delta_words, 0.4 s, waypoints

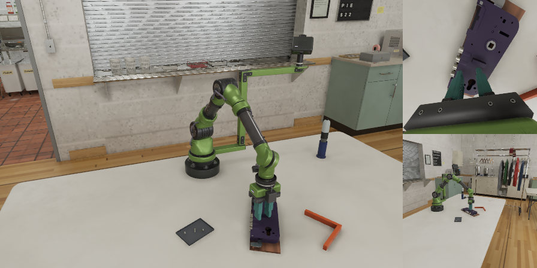R 200 662 798, -1 100 -1, 92 1 38, 30. Camera 725, -1 40 91, 100 2 0

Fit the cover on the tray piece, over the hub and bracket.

R right 10 up 1 away 15 ccw 32
